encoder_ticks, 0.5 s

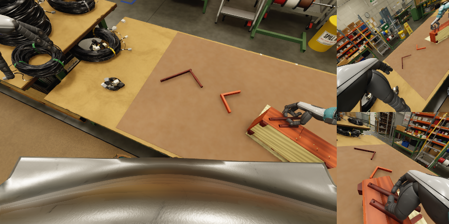R joints 10 46 7 49 85 -65 -41, 377 -527 932, -12 41 -91, 99 5 -11, 2, tips 18 34 106, 19 57 108, 7 45 63. L joints 18 63 14 116 91 -94 -5, 370 360 1268, -8 -12 -99, -82 58 0, 96, tips 15 12 123, 21 -106 124, 4 -106 125. Torso joints 504. Base. Camera 84 1 1541, 46 1 -89, 2 -100 0
2166,2576,2126,2606,3018,1307,1578,2,18,34,106,19,57,108,7,45,63,2258,2762,2206,3368,3080,981,1991,96,15,12,123,21,-106,124,4,-106,125,504,0,0,2048

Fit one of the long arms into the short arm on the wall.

2174,2571,2122,2589,3017,1310,1565,0,18,37,104,20,52,105,7,44,63,2258,2762,2206,3368,3080,981,1991,96,15,12,123,21,-106,124,4,-106,125,504,0,0,2048
